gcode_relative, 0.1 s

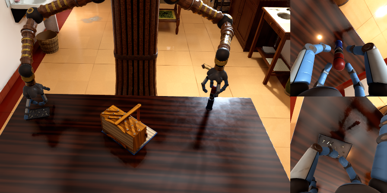R 502 -650 828, 0 0 -100, 21 98 0, 9, tips 0 -15 163, 146 0 158, 0 14 162, -145 0 158. L 455 537 929, 0 1 -100, -100 -3 0, 76, tips 0 47 179, 48 0 179, 0 -48 179, -48 0 179. Base. Camera 1720 48 1982, -75 2 -66, 1 100 2

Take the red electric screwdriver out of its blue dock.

T2 G91 G1 X0.0 Y0.0 Z0.0 A0.0 B0.0 C0.0 S65.0
T2 M100 (thumb) 0.0 -1.0 0.0
T2 M100 (index) -1.0 0.0 0.0
T2 M100 (middle) 0.0 1.3 0.0
T2 M100 (ring) 1.0 0.0 0.0
